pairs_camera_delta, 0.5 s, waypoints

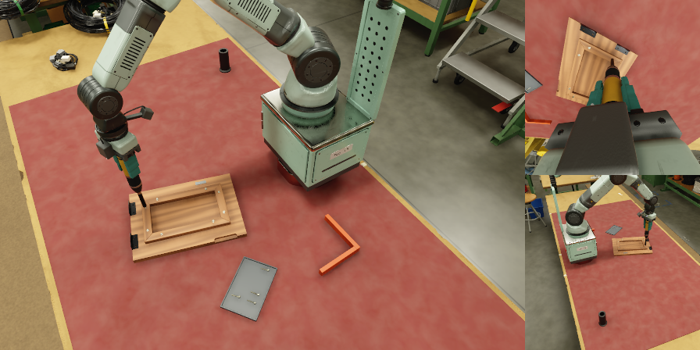R -340 -18 985, 1 66 75, -79 -46 41, 32. Camera 1690, -1 -65 -76

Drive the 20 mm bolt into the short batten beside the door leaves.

position x=+0 y=+1 z=+1 grip=-32
